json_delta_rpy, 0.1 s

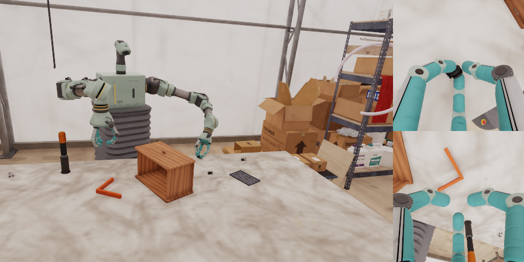R 633 -307 261, -1 0 -100, -36 -93 0, 28, tips 0 -22 133, 19 11 133, -19 11 133. L 528 302 46, 33 -59 -74, -10 -80 59, 12, tips 0 14 145, 12 -6 145, -13 -6 145. Base. Camera 1739 -616 705, -77 56 -31, 57 82 6

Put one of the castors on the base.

{"left": {"position": {"x": -0.4, "y": 0.2, "z": 0.0}, "rotation": {"roll": -5.5, "pitch": 1.6, "yaw": 2.7}, "grip": 0.06}}
